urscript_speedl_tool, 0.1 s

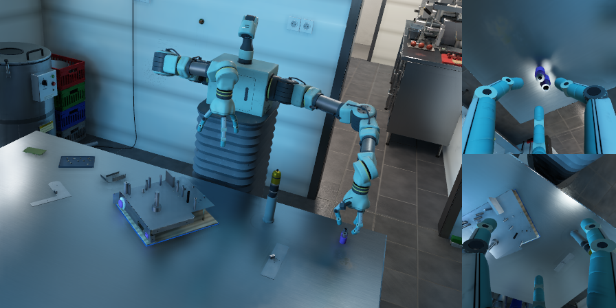R 39 710 1544, 0 100 0, 94 0 -35, 142, tips 0 -82 147, 71 41 147, -71 41 147. L 558 945 1368, 0 100 0, -94 0 34, 59, tips 0 38 147, 32 -19 147, -33 -19 147. Base. Camera 1025, 5 46 89, 99 -11 0

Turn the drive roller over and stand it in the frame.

speedl(in_tool([0.000, 0.000, 0.000, 0.00, 0.00, 0.00]), a=5) # right
rq_move(0) # right
set_thumb([0.000, 0.000, 0.000]) # right
set_index([0.000, 0.000, 0.000]) # right
set_middle([0.000, 0.000, 0.000]) # right
speedl(in_tool([-0.004, 0.005, 0.024, 0.00, 0.00, 0.00]), a=5) # left
rq_move(148) # left
set_thumb([0.000, 0.000, 0.000]) # left
set_index([0.000, 0.000, 0.000]) # left
set_middle([0.000, 0.000, 0.000]) # left
set_base([0.000, 0.000, 0.00])
